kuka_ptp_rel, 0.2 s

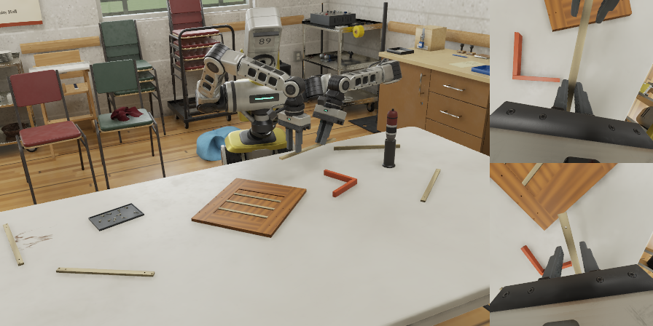R joints 134 -5 -128 77 -33 72 116, 434 43 134, 0 -1 -100, -87 -50 1, 32. L joints 124 64 -109 129 -72 65 3, 369 156 122, 22 -37 -90, -87 -50 -1, 13. Torso joints 230. Base. Camera 1919 -301 734, -91 11 -39, 14 99 -5

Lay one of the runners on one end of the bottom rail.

R: PTP_REL {A1 -0.94, A2 -0.34, A3 -0.52, A4 0.42, A5 -0.51, A6 -1.34, A7 0.28}
L: GRIP(0.0)
